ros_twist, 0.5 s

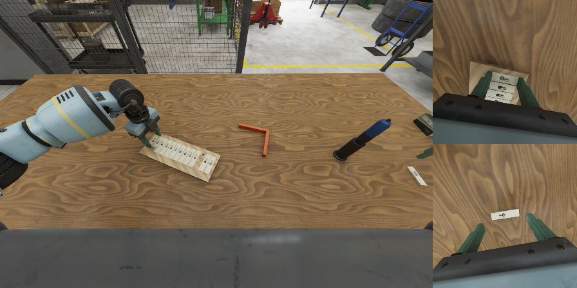R 406 -717 818, -4 0 -100, -100 8 4, 89. L 555 256 784, 0 0 -100, 92 -39 0, 53. Base. Head 0 55. Camera 202 0 1251, 57 0 -82, 0 -100 0

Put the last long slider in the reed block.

right_twist: {linear: {x: -0.003, y: 0.002, z: -0.021}, angular: {x: 0.02, y: 0.00, z: -0.04}}
right_gripper: {position: 0.092}
left_twist: {linear: {x: 0.000, y: 0.000, z: 0.000}, angular: {x: 0.00, y: -0.01, z: 0.00}}
left_gripper: {position: 0.063}
cmd_vel: {linear: {x: 0.000, y: 0.000}, angular: {z: 0.000}}
head: {pan: 0.00, tilt: 0.00}
